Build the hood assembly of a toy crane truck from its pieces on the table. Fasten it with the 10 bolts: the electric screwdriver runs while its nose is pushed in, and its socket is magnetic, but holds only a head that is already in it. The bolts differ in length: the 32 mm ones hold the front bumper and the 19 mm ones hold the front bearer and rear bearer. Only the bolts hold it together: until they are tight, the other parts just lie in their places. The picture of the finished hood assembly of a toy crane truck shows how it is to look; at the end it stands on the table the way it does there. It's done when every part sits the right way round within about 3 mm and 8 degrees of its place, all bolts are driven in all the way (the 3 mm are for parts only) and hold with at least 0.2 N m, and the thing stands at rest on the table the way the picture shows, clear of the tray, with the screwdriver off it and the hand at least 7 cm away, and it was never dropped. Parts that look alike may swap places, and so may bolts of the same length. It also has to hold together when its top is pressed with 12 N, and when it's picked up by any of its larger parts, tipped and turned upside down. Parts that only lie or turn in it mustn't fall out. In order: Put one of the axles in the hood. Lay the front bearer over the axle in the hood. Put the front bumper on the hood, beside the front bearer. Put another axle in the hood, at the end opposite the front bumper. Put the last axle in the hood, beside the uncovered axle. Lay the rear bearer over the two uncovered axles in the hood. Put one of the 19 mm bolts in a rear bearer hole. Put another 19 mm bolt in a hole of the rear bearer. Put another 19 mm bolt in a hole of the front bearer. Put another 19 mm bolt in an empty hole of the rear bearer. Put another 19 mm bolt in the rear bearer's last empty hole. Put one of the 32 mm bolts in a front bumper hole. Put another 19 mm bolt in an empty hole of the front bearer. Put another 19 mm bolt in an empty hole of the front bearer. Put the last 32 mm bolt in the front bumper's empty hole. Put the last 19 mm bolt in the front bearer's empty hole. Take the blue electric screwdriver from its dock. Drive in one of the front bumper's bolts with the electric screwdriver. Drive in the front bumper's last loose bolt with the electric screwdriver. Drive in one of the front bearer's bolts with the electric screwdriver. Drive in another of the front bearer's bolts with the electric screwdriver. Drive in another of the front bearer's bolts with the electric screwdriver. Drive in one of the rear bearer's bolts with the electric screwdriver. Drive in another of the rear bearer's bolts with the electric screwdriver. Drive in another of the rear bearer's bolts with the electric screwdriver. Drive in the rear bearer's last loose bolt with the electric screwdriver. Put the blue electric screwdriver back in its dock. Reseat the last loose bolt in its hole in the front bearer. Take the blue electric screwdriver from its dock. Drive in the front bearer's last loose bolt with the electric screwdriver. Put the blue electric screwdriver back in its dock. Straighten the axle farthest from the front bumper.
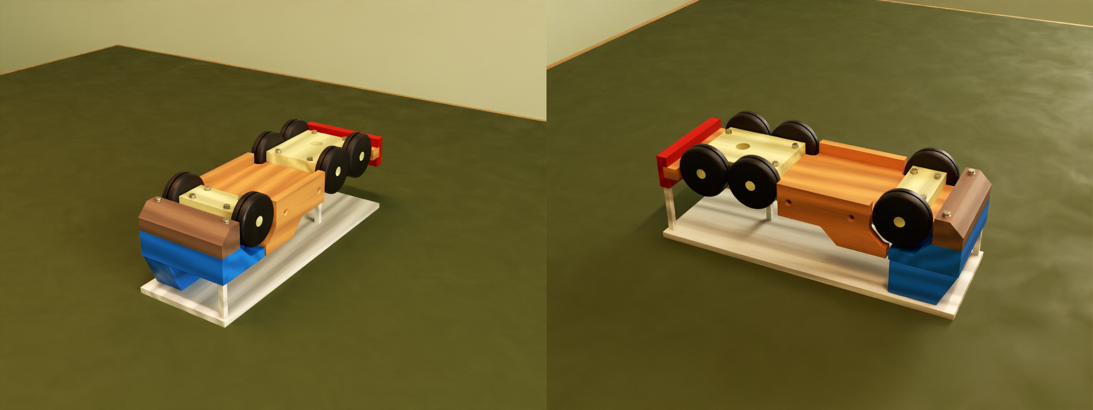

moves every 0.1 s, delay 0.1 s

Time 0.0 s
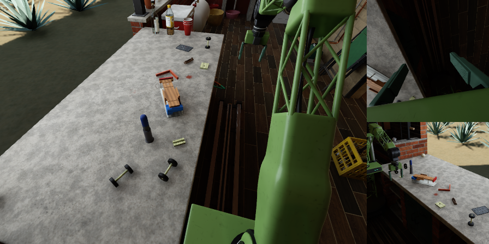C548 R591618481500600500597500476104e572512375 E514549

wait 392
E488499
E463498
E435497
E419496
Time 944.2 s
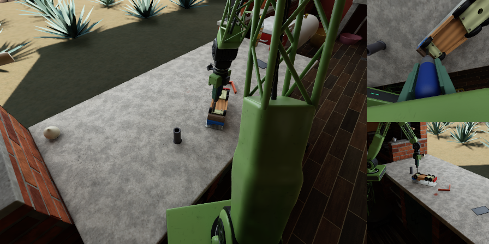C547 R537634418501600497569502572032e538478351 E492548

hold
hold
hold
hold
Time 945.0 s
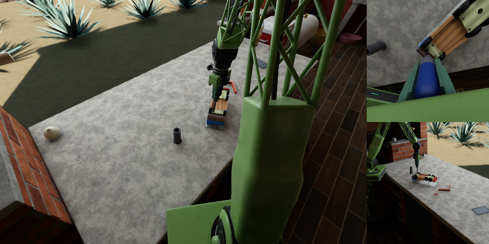C547 R537634418501600497569502572032e538478351 E492548

hold
hold
hold
hold
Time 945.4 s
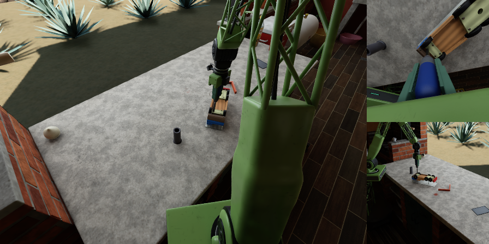C547 R537634418501600497569502572032e538478351 E492548

hold
hold
hold
hold
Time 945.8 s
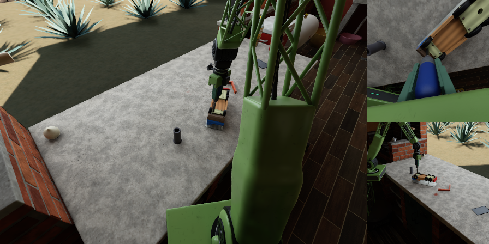C547 R537634418501600497569502572032e538478351 E492548

hold
hold
hold
hold
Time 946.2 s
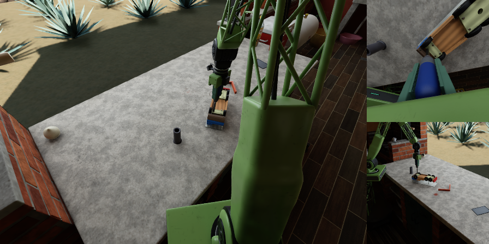C547 R537634418501600497569502572032e538478351 E492548

hold
hold
hold
hold
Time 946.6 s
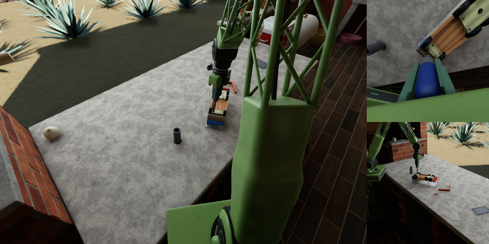C547 R537634418501600497569502572032e538478351 E492548

hold
hold
R501505501
hold
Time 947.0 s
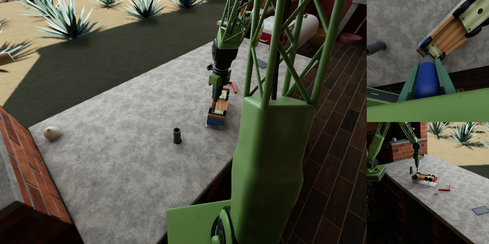C547 R537634418501600497569502572032e538478351 E492548

R501504501
hold
hold
hold
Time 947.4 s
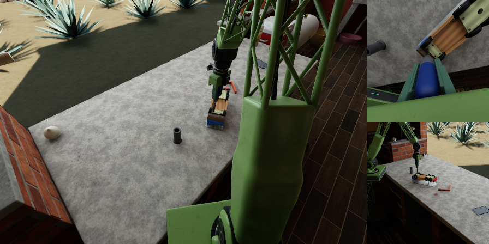C547 R537634418501600496569502572032e538478351 E492548

hold
R501505500
hold
hold
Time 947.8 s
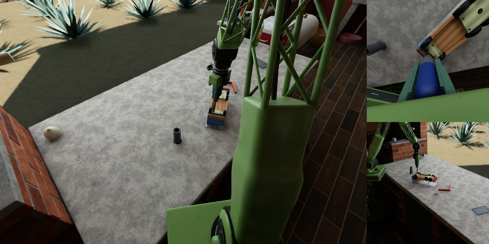C547 R537634418501600497569501572032e538478351 E492548

R501504501
hold
hold
R501505501
